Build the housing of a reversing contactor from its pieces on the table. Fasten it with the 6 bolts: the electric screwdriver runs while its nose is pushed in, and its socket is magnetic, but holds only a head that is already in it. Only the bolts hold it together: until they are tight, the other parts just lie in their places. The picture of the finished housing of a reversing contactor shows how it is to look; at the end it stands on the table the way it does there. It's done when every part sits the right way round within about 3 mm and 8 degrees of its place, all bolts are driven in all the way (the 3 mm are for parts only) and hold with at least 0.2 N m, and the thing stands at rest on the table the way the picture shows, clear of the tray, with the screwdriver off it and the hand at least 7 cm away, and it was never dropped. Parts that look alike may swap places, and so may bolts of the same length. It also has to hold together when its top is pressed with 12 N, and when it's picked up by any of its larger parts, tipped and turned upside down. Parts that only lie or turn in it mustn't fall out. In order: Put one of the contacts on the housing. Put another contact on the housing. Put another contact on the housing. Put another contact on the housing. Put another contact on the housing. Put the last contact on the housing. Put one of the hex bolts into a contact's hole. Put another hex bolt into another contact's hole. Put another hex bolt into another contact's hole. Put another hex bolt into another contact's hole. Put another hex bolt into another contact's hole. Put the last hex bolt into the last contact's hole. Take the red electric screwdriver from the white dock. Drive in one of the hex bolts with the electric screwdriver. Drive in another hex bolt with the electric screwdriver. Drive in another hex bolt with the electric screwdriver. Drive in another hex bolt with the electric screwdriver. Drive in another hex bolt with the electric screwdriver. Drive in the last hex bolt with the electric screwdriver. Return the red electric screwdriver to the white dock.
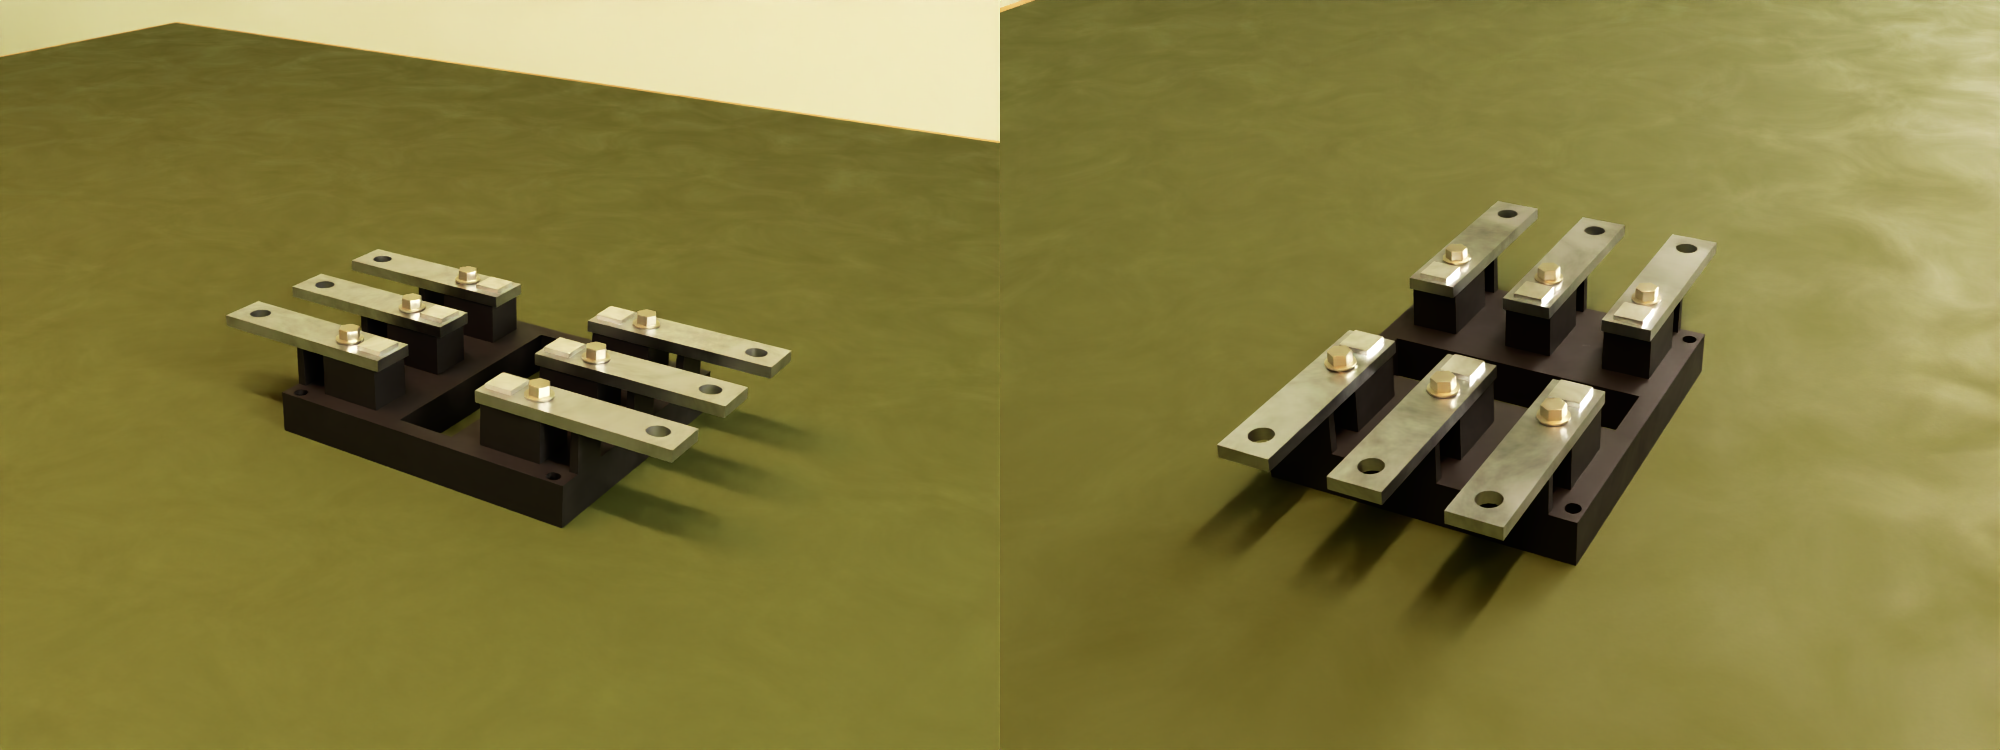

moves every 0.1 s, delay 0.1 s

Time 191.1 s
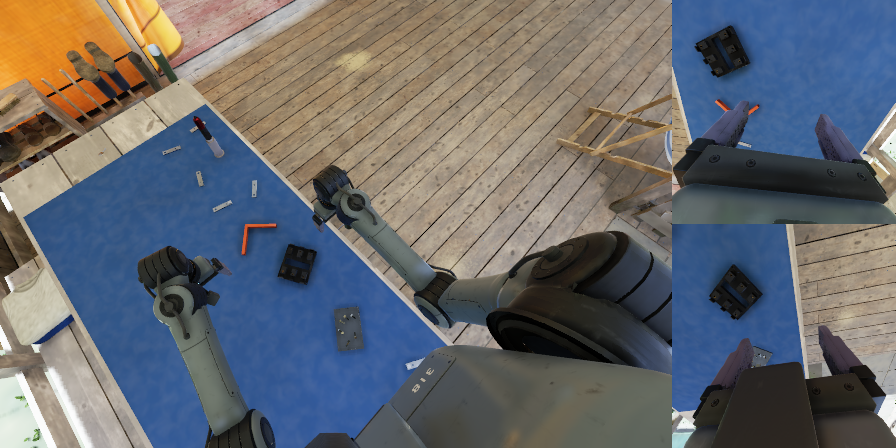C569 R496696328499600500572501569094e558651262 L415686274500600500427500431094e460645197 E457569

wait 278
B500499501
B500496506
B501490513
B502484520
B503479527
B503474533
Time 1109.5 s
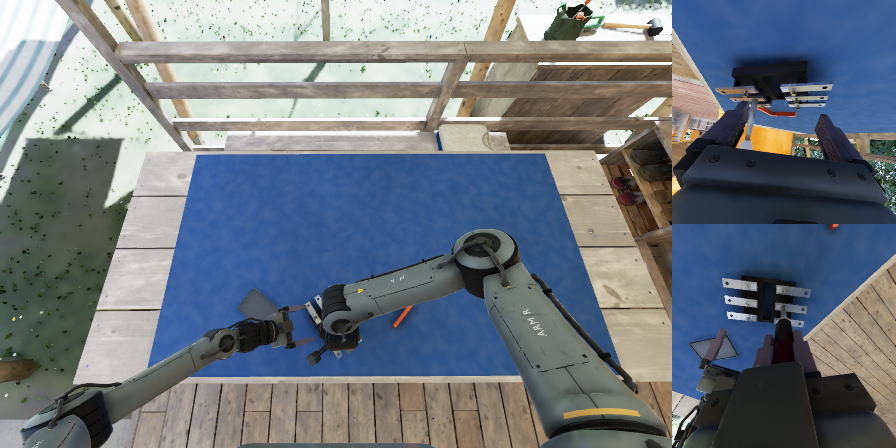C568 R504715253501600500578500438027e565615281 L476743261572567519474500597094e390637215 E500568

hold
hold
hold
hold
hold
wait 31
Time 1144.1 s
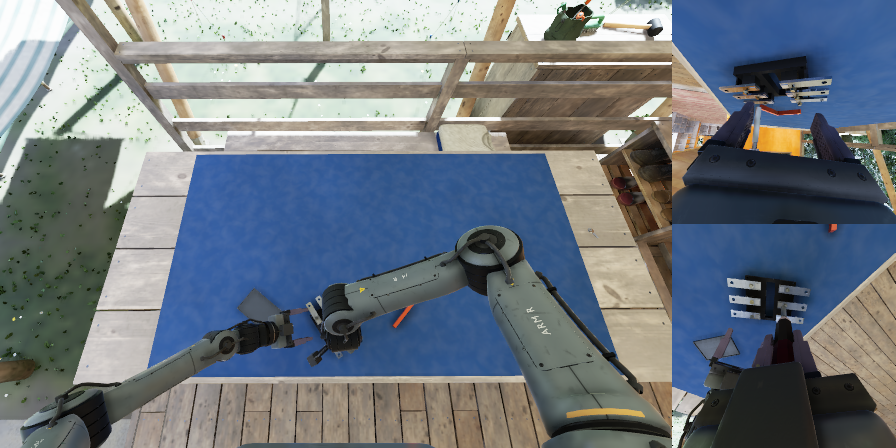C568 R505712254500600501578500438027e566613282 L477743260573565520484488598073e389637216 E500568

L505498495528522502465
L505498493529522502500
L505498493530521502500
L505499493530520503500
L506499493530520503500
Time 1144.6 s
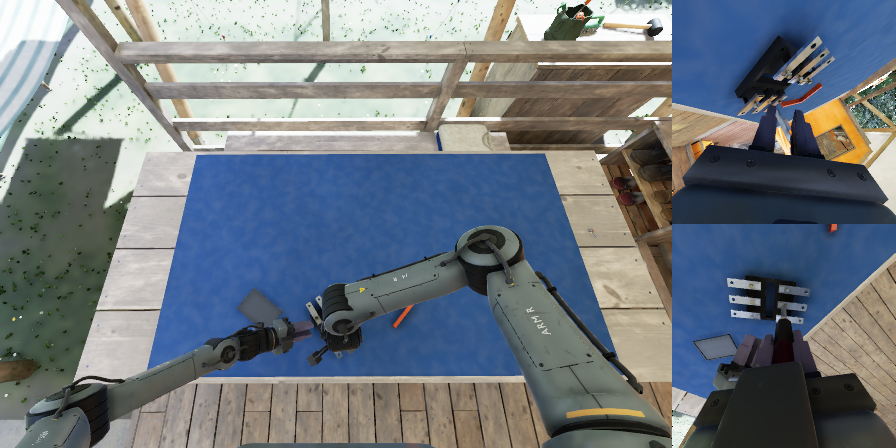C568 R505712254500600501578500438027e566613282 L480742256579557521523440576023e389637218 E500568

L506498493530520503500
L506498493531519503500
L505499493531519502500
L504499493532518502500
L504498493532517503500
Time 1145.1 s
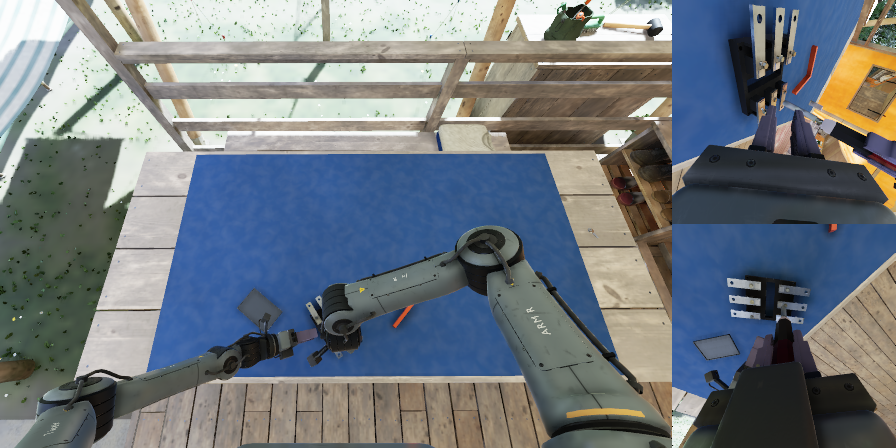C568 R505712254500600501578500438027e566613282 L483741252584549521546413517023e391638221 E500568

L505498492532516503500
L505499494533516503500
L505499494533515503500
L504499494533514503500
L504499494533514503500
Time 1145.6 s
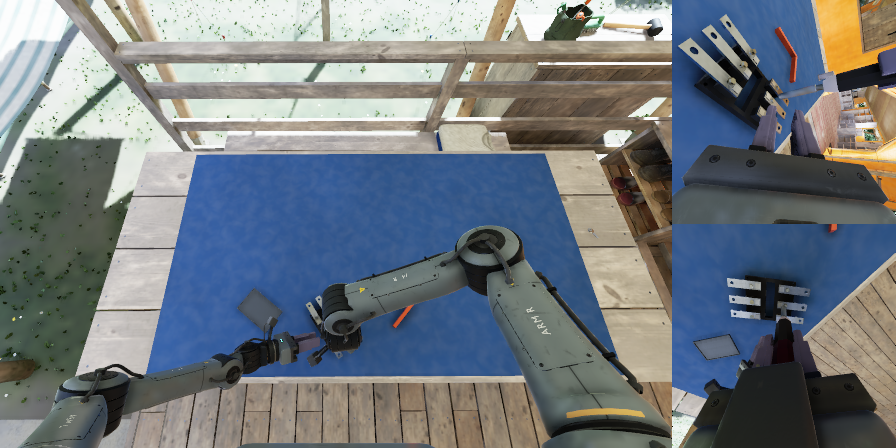C568 R505712254500600501578500438027e566613282 L486740248589541522546427449023e394639224 E500568

L504498495534513503500
L505498495534512503500
L505500493533512503500
L507502495529510502500
L510505498521507502500
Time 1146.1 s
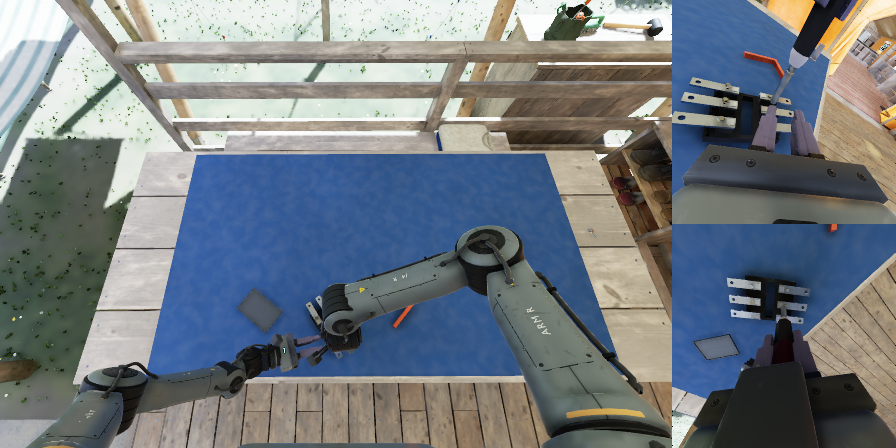C568 R505712254500600501578500438027e566613282 L488739245592531523530478407023e400642225 E500568

L513509500512504501500
L514513502505501500500
L515514503
L515513503
L512511503500500501500
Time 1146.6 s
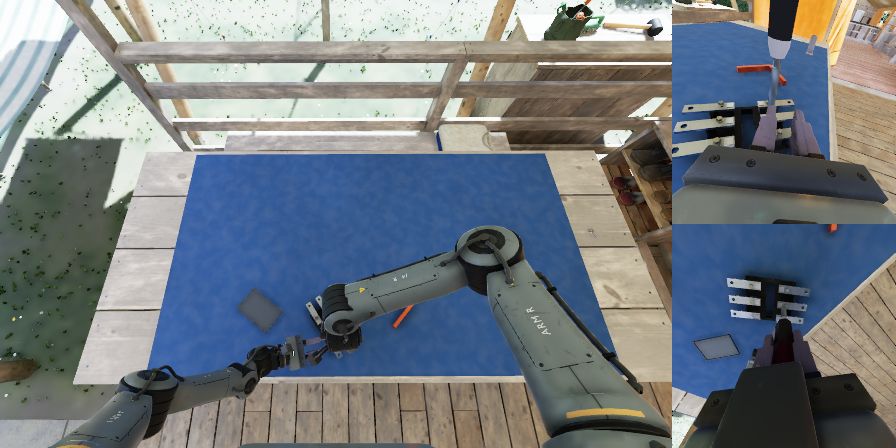C568 R505712254500600501578500438027e566613282 L495745245593528523524500403023e412648222 E500568

L507507502
L502503500
L500501500
hold
hold
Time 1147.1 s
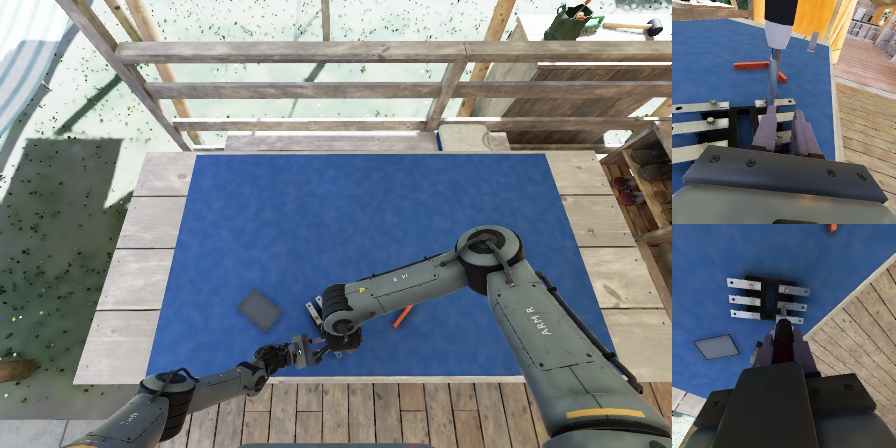C568 R505712254500600501578500438027e566613282 L498748246593528523524500403023e419650221 E500568

L500500500
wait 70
L500501500
L499503500
L499505500
L500507501
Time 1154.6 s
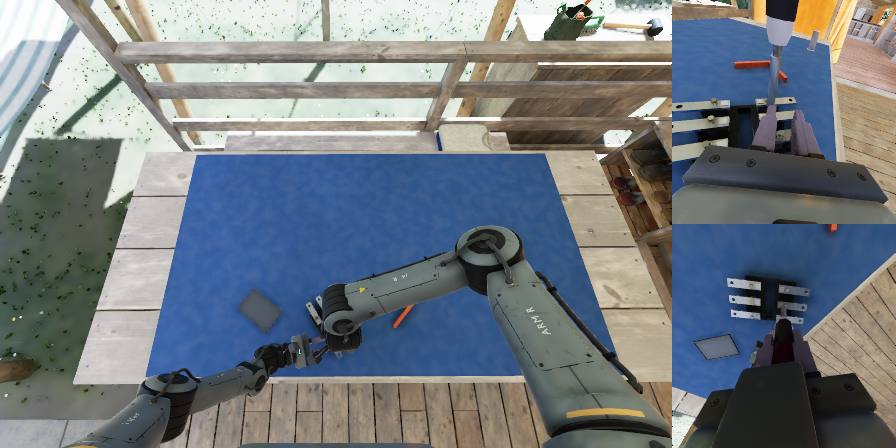C568 R505712254500600501578500438027e566613282 L498749246593528523524500403023e419650221 E500568

L501508500501500499500e526505492
L500508500
L501506499
hold
hold
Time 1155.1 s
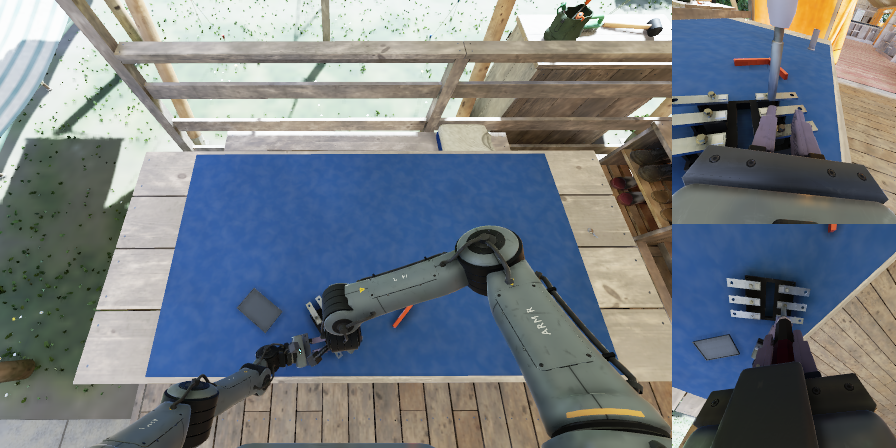C569 R503708248500600501576500436027e565609275 L496749240594527521521501402023e427649214 E500568

hold
hold
L500500500
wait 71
L499500500500500499500
hold
hold
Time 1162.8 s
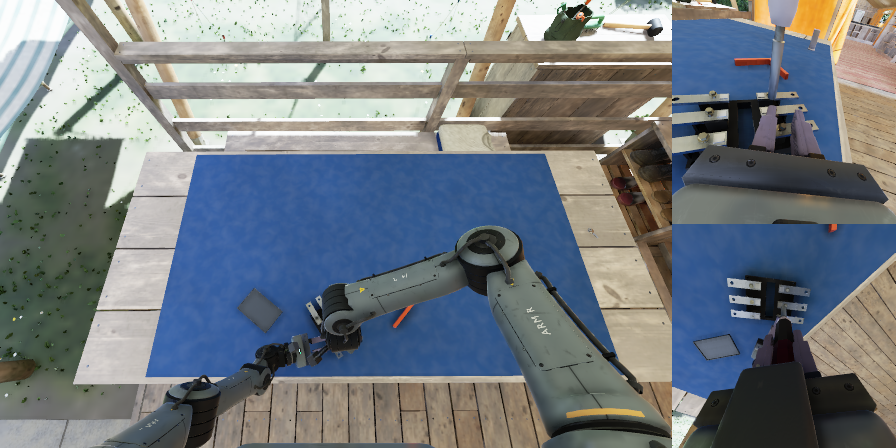C569 R503708248500600501576500436027e565609275 L496749240594527521521500402023e428649214 E500568

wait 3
L500500501500500500497
L500500501500500500496
L500500500500500500509
hold
hold
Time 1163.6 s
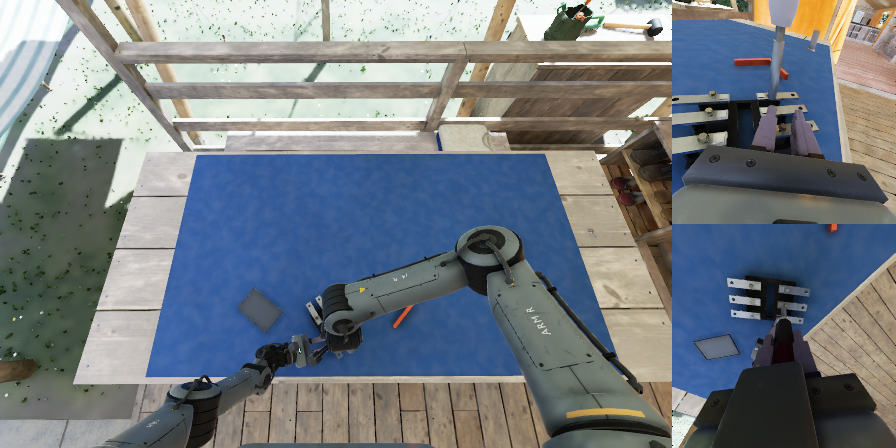C569 R503708248500600501576500436027e565609275 L496749240594527521521500402023e429649214 E500568

L500500500500500500497
hold
L500500500500500500497
hold
hold
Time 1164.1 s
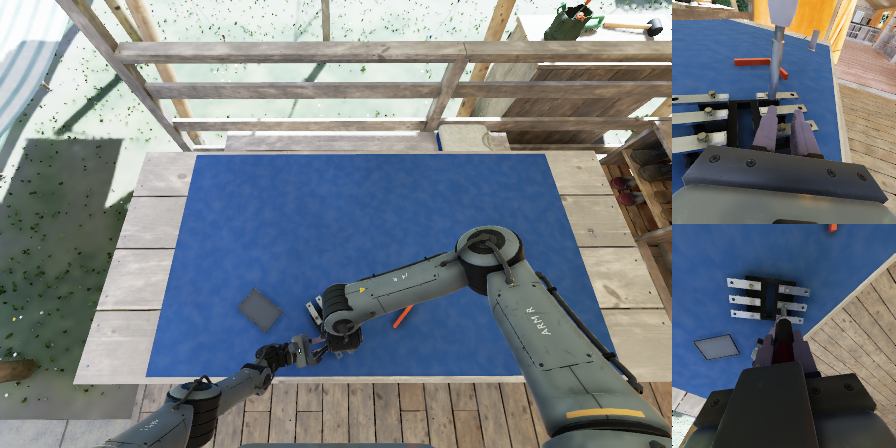C569 R503708248500600501576500436027e565609275 L496749240594527521521500402022e429649213 E500568

L500500500500500500497
hold
L500500500500500500497
hold
L500500500500500500497
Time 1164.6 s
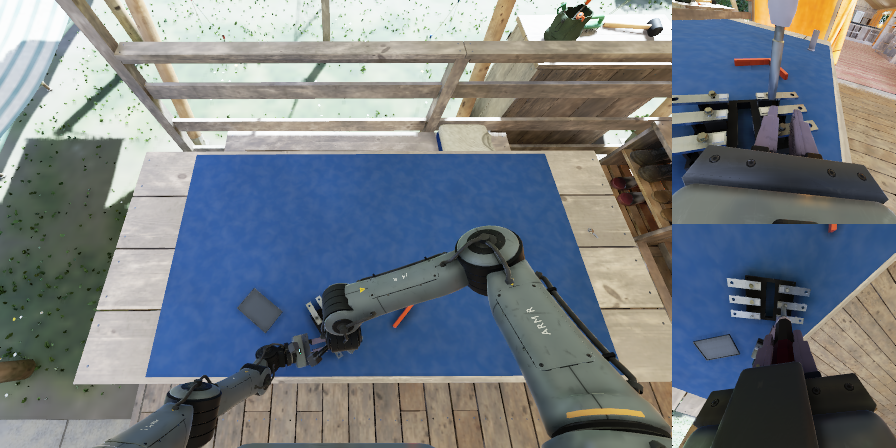C569 R503708248500600501576500436027e565609275 L496749240594527521521500402016e429649213 E500568

L500500501500500500497
L500500501500500500497
hold
hold
L500500500500500500497
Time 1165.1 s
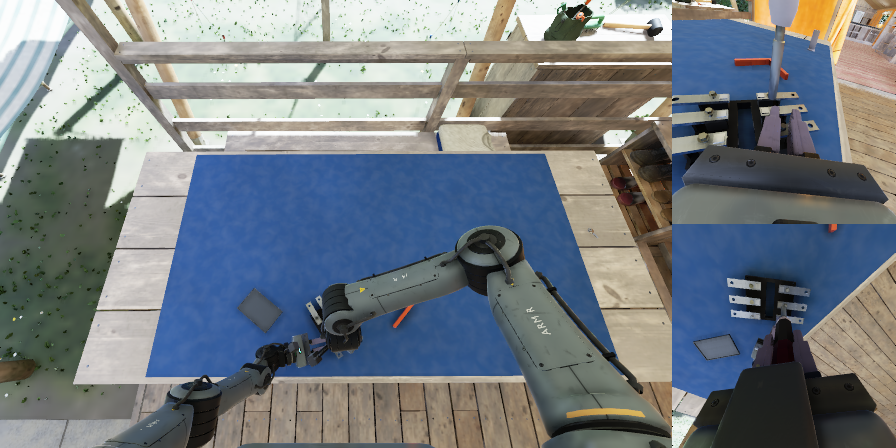C569 R503708248500600501576500436027e565609275 L496749240594527521521500402010e429649214 E500568

L500500500500500500497
hold
hold
L500500500500500500497
hold
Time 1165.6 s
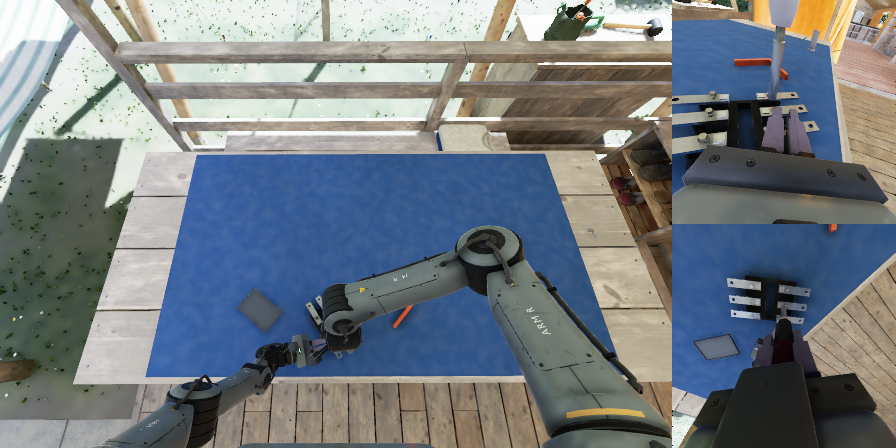C569 R503708248500600501576500436027e565609275 L496749241594527521521500402008e429649214 E500568

hold
hold
hold
hold
hold
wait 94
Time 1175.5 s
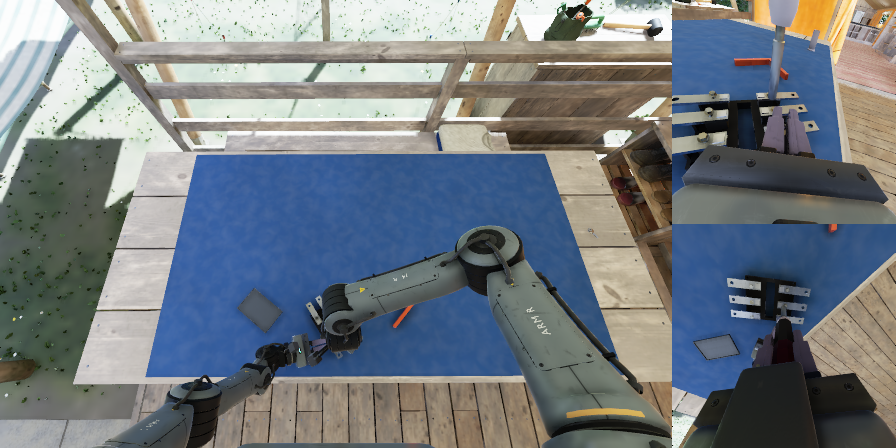C569 R503708248500600501576500436027e565609275 L496749240594527521521500402008e429649214 E500568

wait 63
L500500501
hold
L500500501500500499500
hold
hold
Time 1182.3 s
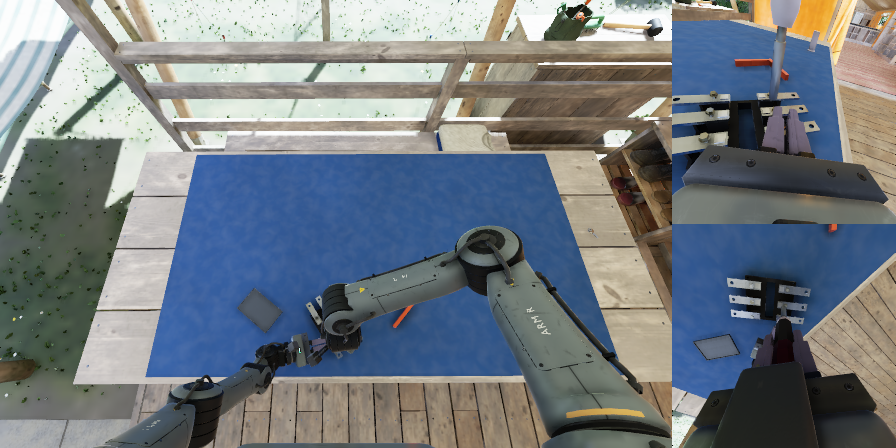C569 R503708248500600501576500436027e565609275 L496749241594526521521500402008e430649214 E500568

hold
L501501500
hold
hold
hold
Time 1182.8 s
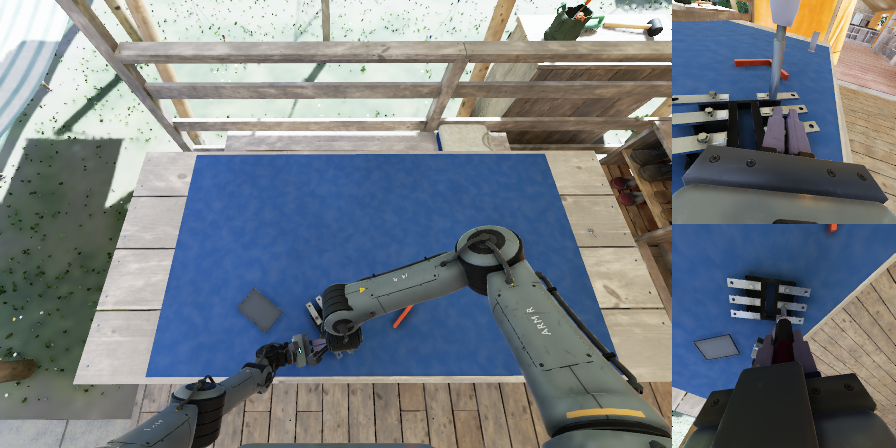C569 R503708248500600501576500436027e565609275 L496749241594526521521500402008e431649213 E500568

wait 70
L500500500500500500515
hold
hold
hold
hold
hold
hold
hold
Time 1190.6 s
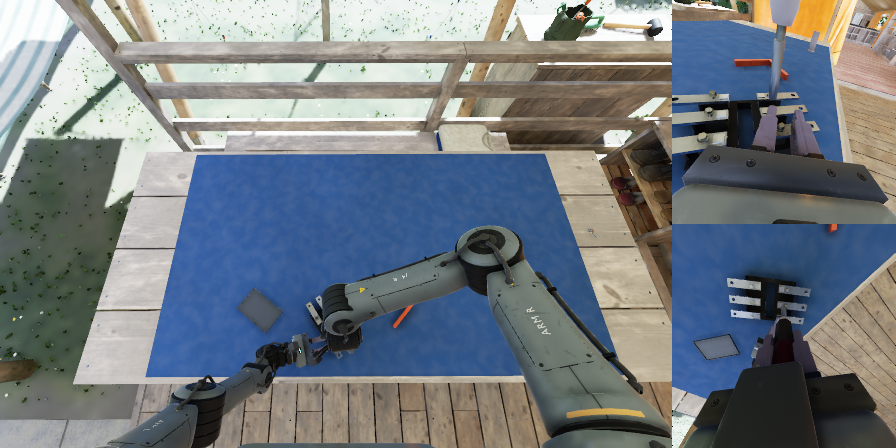C569 R503708248500600501576500436027e565609275 L496749241594526520521500402023e431649213 E500568

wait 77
L500499501500500500504
L500496501
L499492500500500500512
L499488500500499501500
L497487503499497501522
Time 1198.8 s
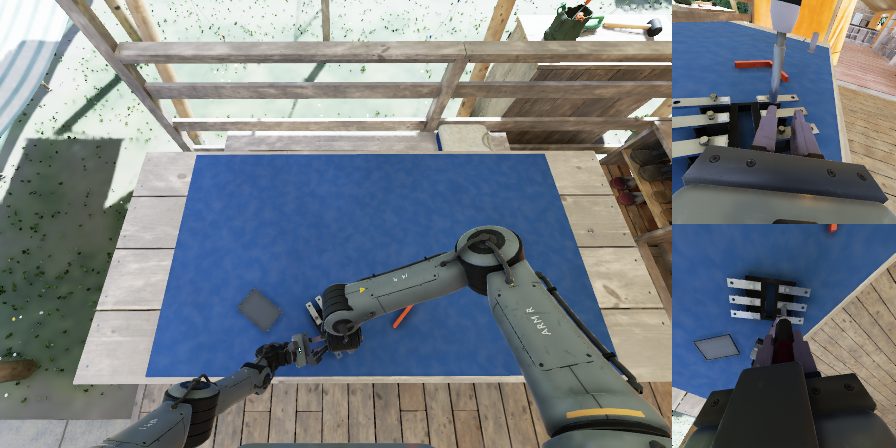C569 R503708248500600501576500435027e565609275 L496747241594526520521500402023e426649214 E500568

L494492509498492503500
L492497513498487505500
L490500515498484505500
L489502516498484505500
L490504514498486505500
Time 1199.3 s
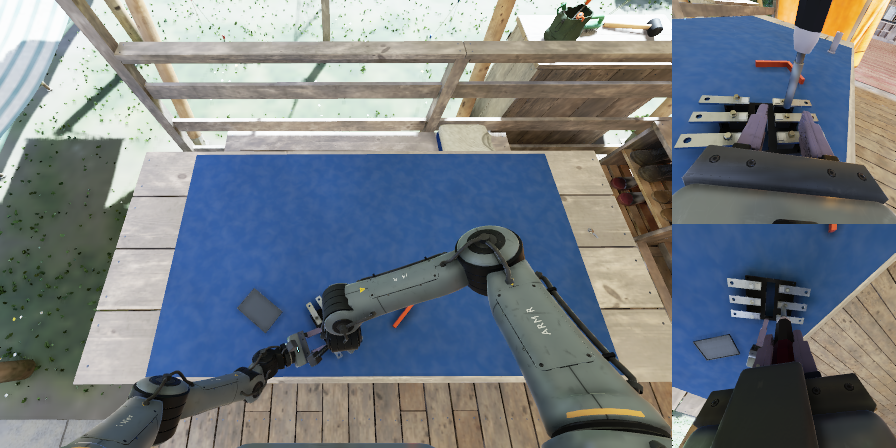C569 R503708248500600501576500436027e565609275 L493744246587533536539499408045e413646216 E500568

L492506511498489503500
L496510506499494501500
L499512502
L500509500
L500506500
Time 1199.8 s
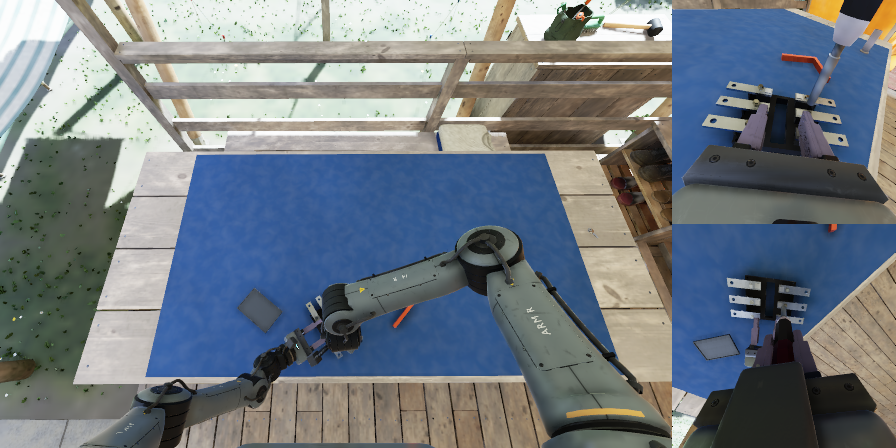C569 R503708248500600501576500436027e565609275 L489748251579538549553499415045e416647212 E500568

L500503500
hold
hold
hold
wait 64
L500501500
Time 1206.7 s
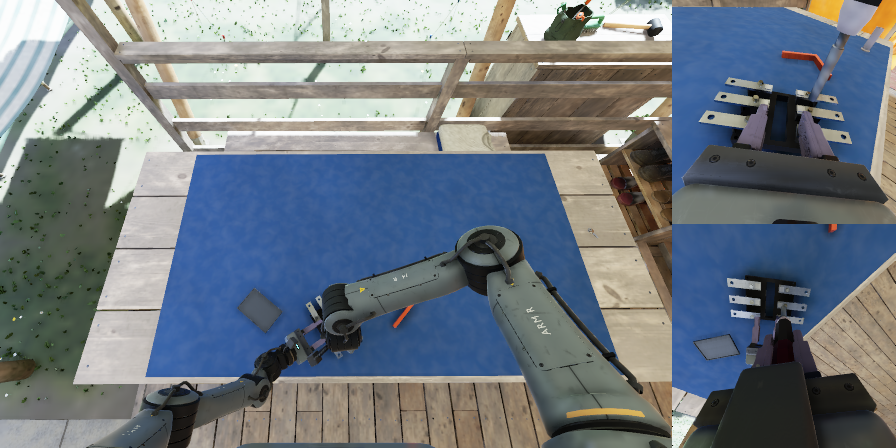C569 R503708248500600501576500436027e565609275 L489750251579538549553499415045e419648211 E500568

L500503500
L500504500
L500504500
L500505500
L499506499500499501500
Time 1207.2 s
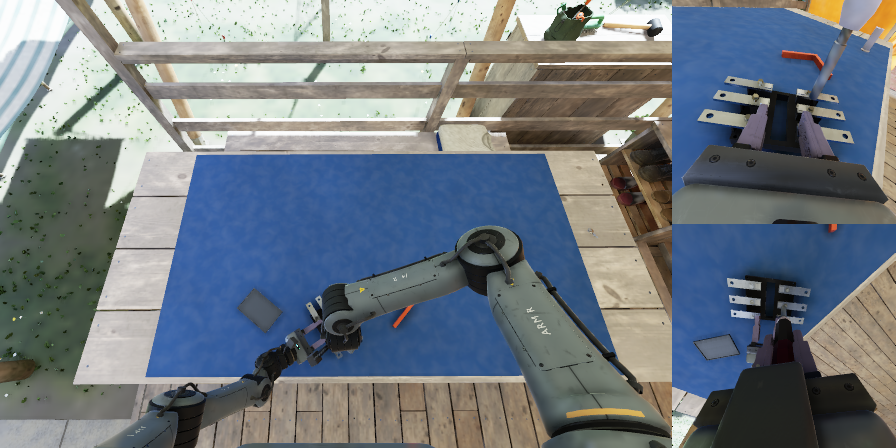C569 R503708248500600501576500436027e565609275 L489751251579537549553499415045e422648211 E500568

hold
L499505499
hold
hold
hold
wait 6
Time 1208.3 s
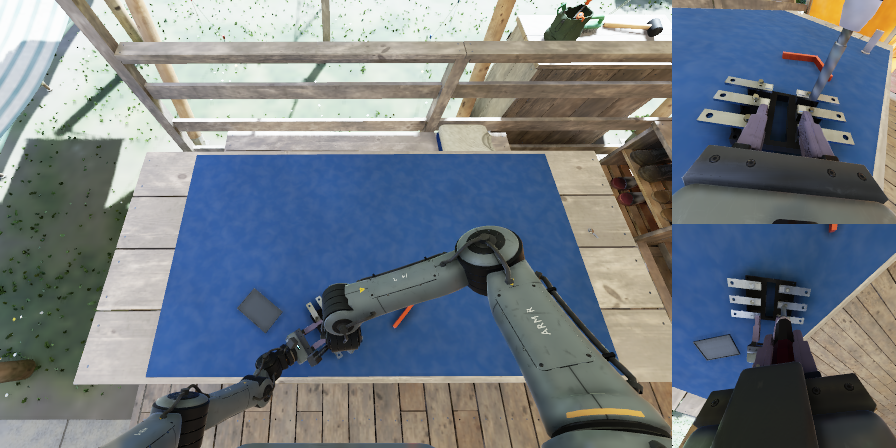C569 R503708248500600501576500436027e565609275 L490751251579536550554499416045e424649210 E500568

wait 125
R500499499
R498499496
R495499492
R489499487
R483500484
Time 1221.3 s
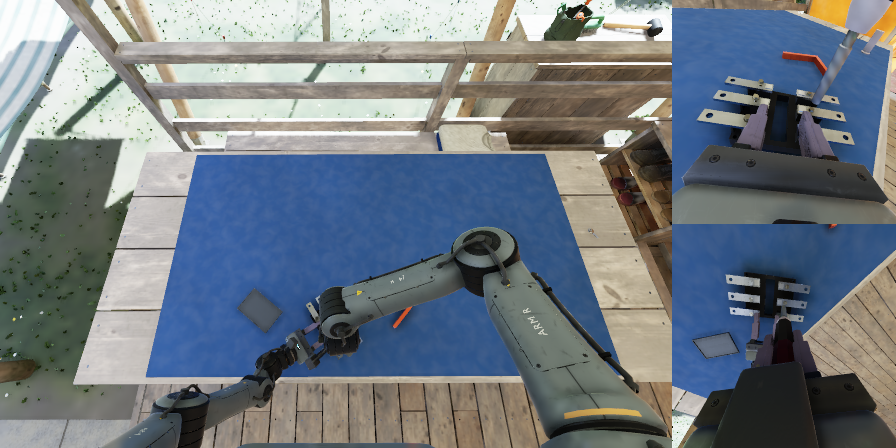C569 R501708246500600501576501436027e563610275 L490751251579536550554499416045e424649210 E500568

R484503487
R488506492
R495507497
R498505499
R500503500
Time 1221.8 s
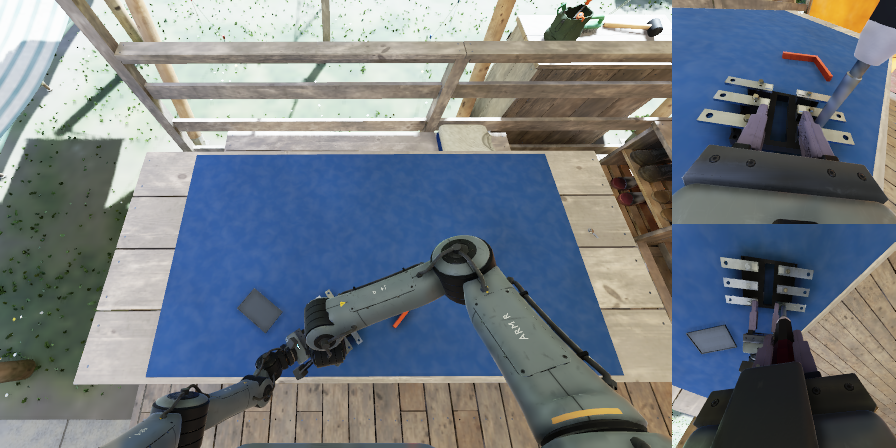C569 R494711241500600501576500436027e555613272 L490751251579536550554499416045e424649210 E500568

hold
hold
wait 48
R501501499
R501504499
R500504500
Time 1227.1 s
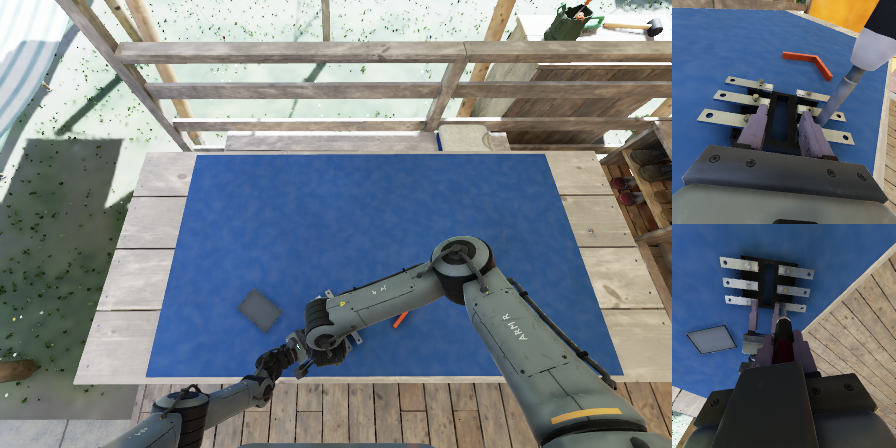C569 R494712241500600501576500436027e555614272 L490751251579536550554499416045e424649210 E500568

R501504500
R501504500
R501505500
R501505499
hold
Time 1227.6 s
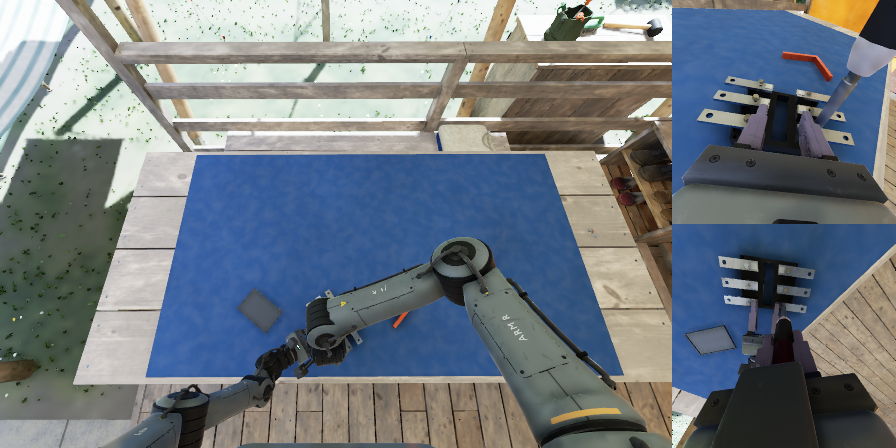C569 R494713241500600500576500436027e555614272 L490751251579536550554499416045e424649210 E500568

R501504500
R501505500
hold
R501504499
R501505500
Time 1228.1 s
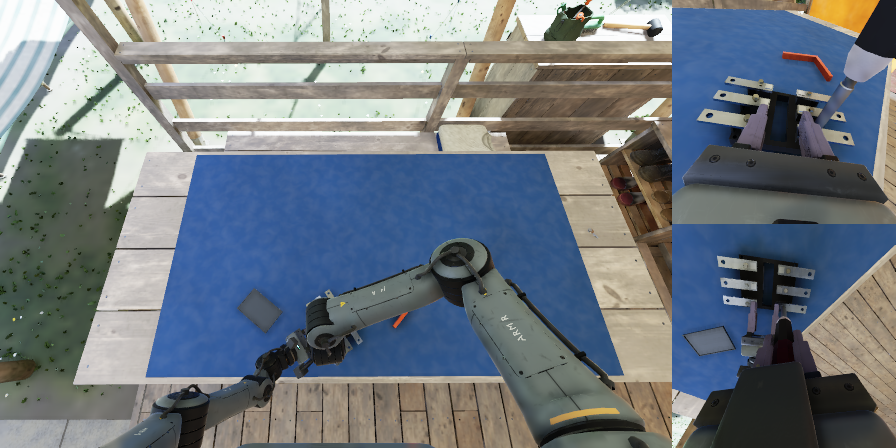C569 R494714241500600500576500436027e555615271 L490751251579536550554499416045e424649210 E500568

R501505500
hold
R501505499
hold
R501506500
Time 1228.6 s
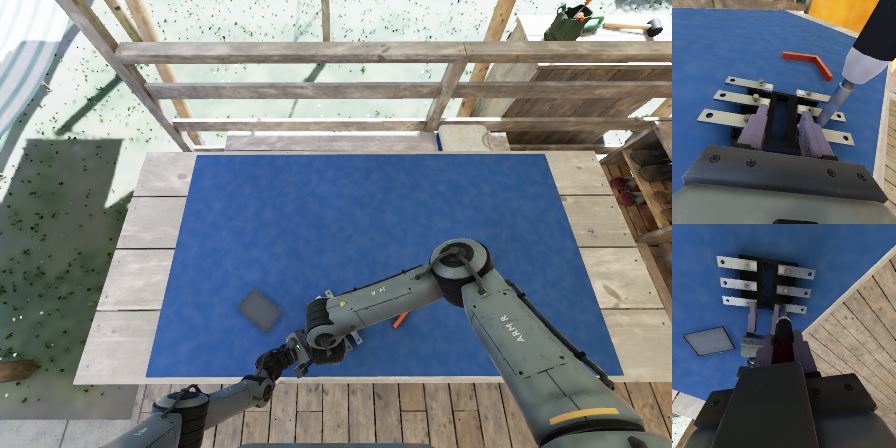C569 R494714241500600500577500436027e555615271 L490751251579536550554499416045e424649210 E500568

hold
hold
hold
hold
R501505499
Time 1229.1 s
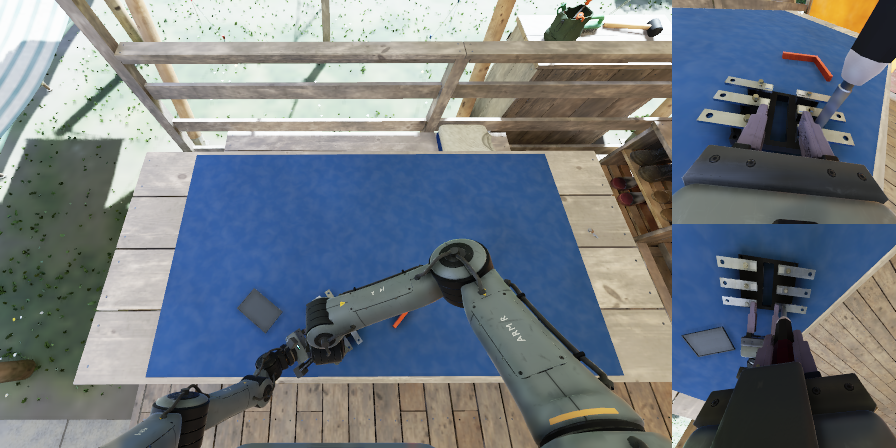C569 R494715242500600500577500436027e555615271 L490751251579536550554499416045e424649210 E500568

R501506499
hold
hold
hold
hold
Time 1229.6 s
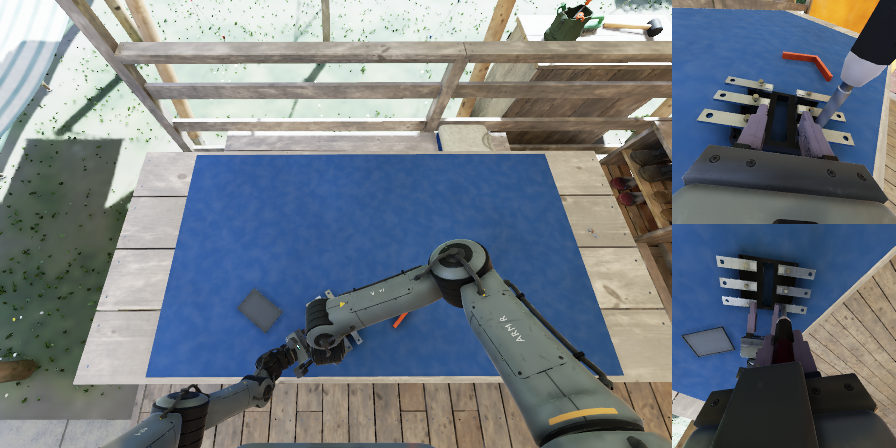C569 R494715241500600500577500436027e555615271 L490751251579536550554499416045e424649210 E500568

R501506500
hold
hold
hold
R501506499
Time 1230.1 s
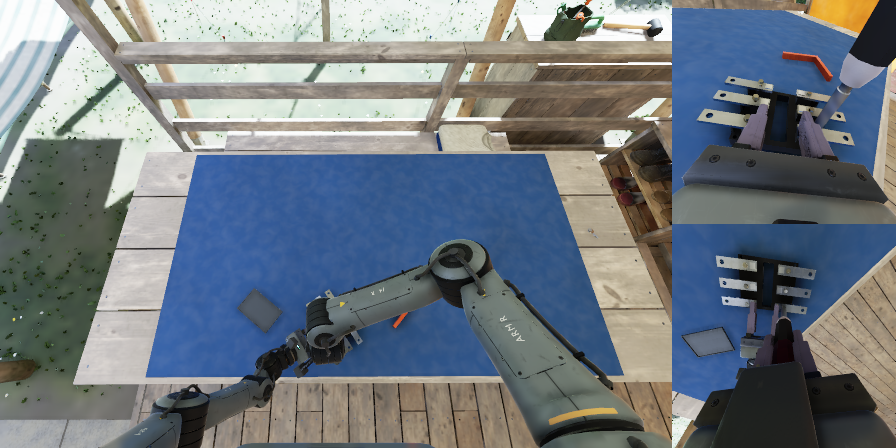C569 R494715241500600500577500436027e555615271 L490751251579536550554499416045e424649210 E500568

hold
hold
R501506500
hold
hold
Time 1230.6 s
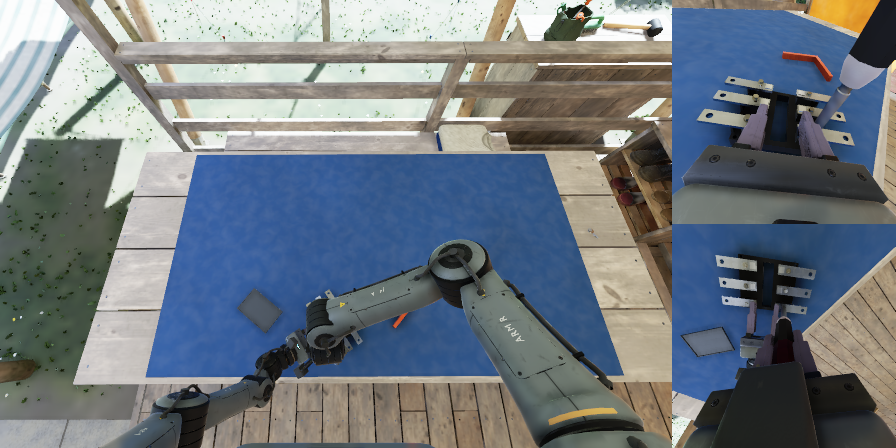C569 R494715241500600500577500436027e555615271 L490751251579536550554499416045e424649210 E500568

hold
hold
Re480479512
hold
hold
hold
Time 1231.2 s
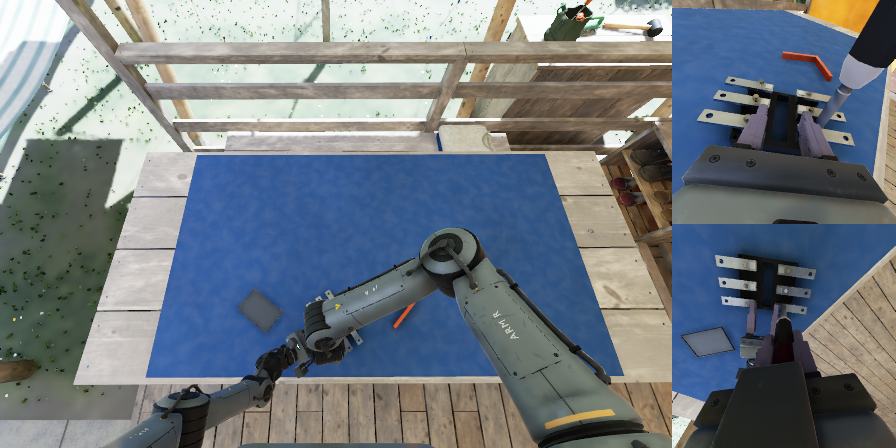C569 R494715241500600500577500436027e550610274 L490751251579536550554499416045e424649209 E500568

hold
hold
hold
R501505500
R502503501
R502500501
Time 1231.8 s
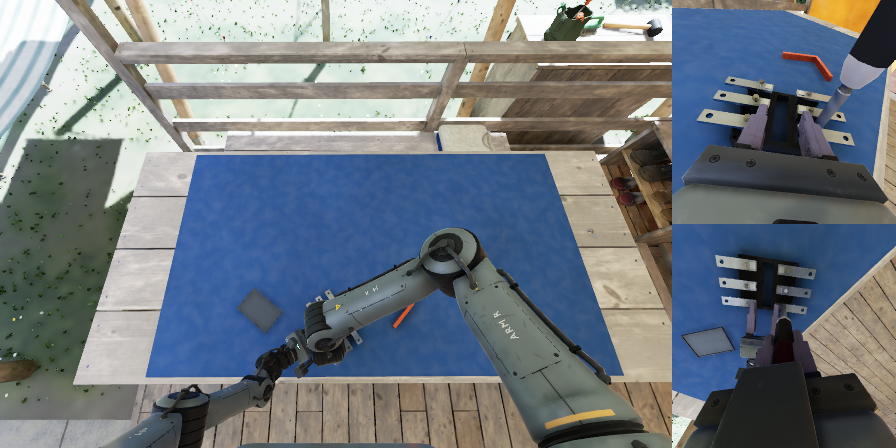C569 R494715241500600500577500436027e550609274 L490751251579536550554499416045e424649210 E500568

R501496500
R501495500
R500495500
R500493501
R500494500
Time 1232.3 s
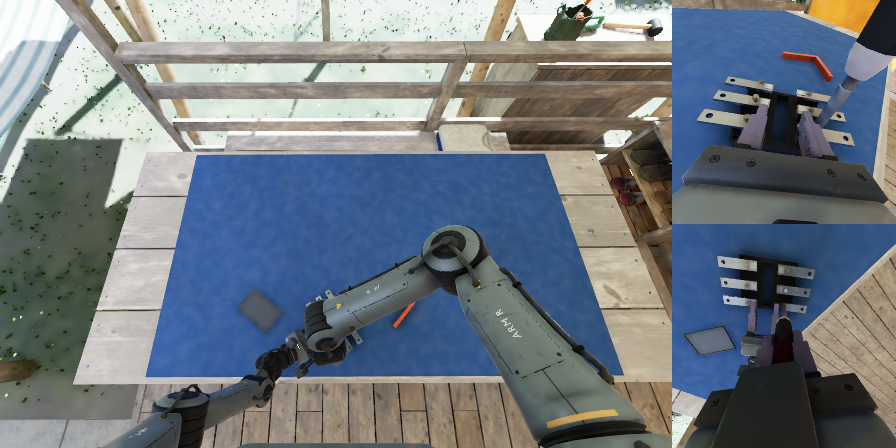C569 R494713242500600501576500435027e551608275 L490751251579536550554499416045e424649210 E500568

R500496499
hold
hold
hold
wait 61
R501498500
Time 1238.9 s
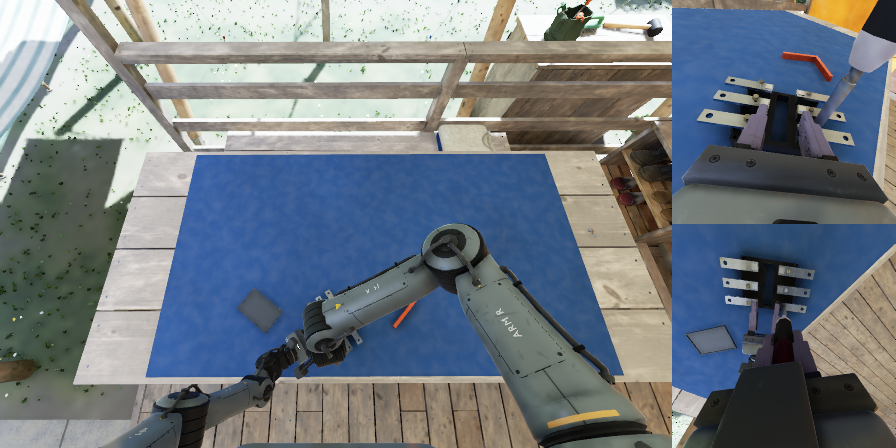C569 R494712242500600501576500436027e550608276 L490751251579536550554499416045e424649210 E500568

R504494500
R508490502
R513489508
R515491515
R505494521
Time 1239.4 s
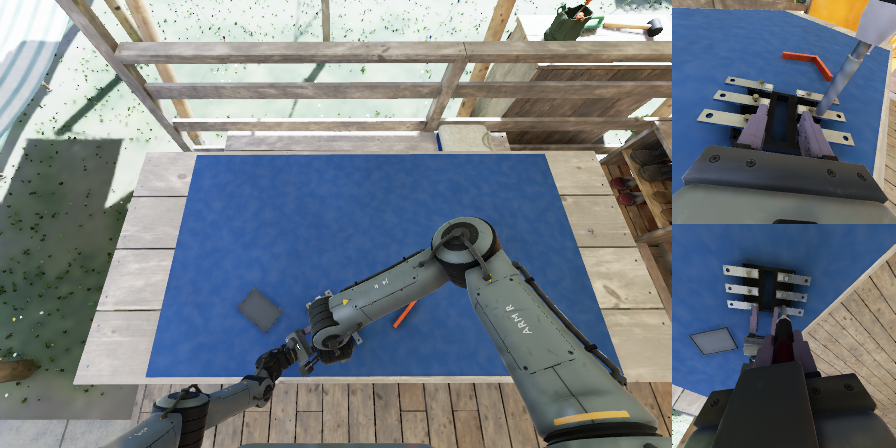C569 R499708244500600501576501435027e554605277 L490751251579536550554499416045e424649210 E500568

R492497525
R485498529
R484499529
R482499528
R479500524
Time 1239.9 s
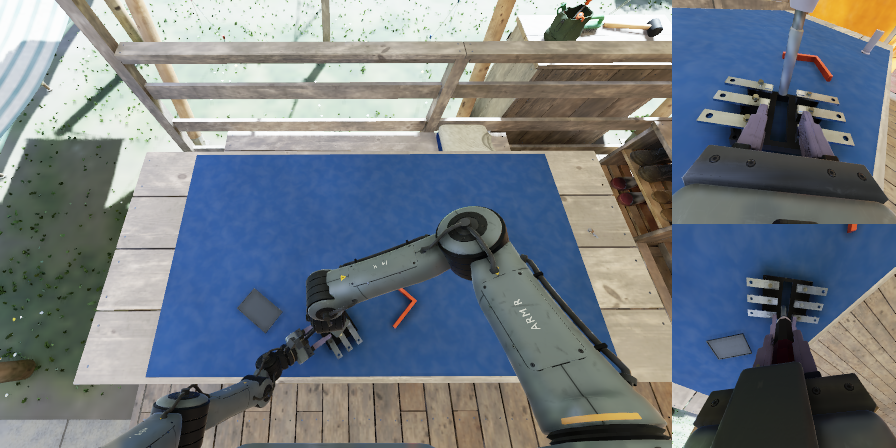C569 R494707259500600501576500435027e554600280 L490751251579536550554499416045e424649210 E500568

R478501512
R479503499
R483505491
R489507490
R495507493
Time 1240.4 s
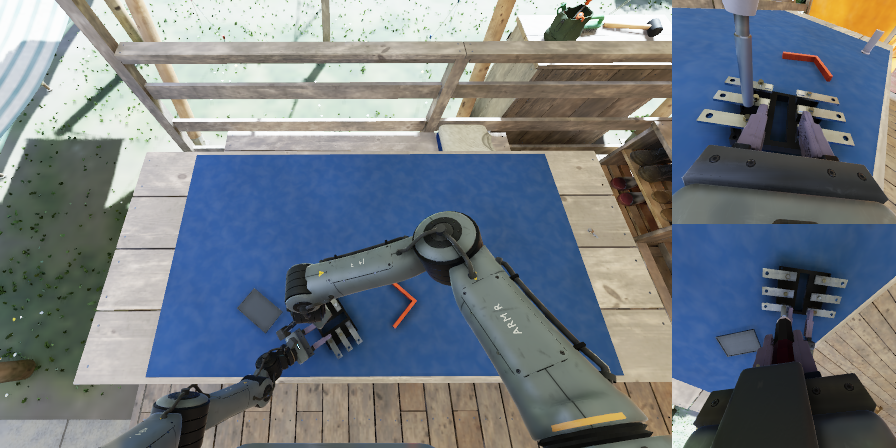C569 R483709262500600501576500436027e545601278 L490751251579536550554499416045e424649210 E500568

R498506497
hold
R500501500
hold
hold
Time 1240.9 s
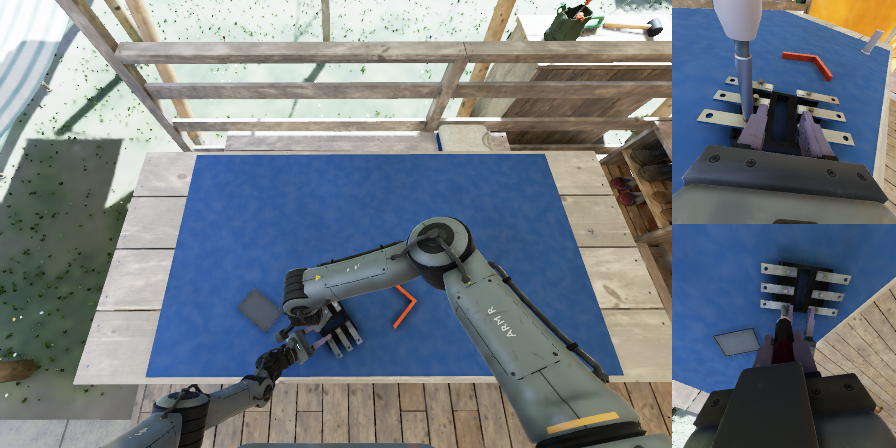C569 R482711261500600501576501436027e543603277 L490751251579536550554499416045e424649210 E500568

hold
hold
hold
hold
hold
hold
hold
R500499499
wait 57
R499499499
hold
hold
R500499500
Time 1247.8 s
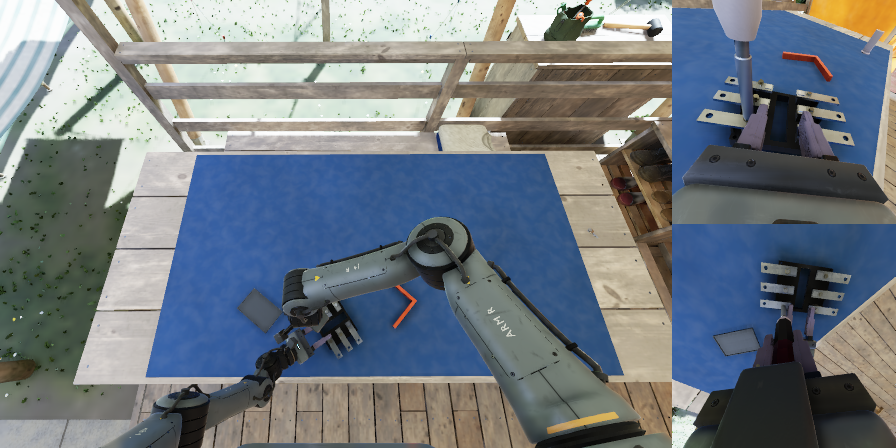C569 R482711261500600501576500435027e542603277 L490751251579536550554499416045e424649210 E500568

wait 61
R500499500
hold
hold
R500500501
hold
hold
R500499499
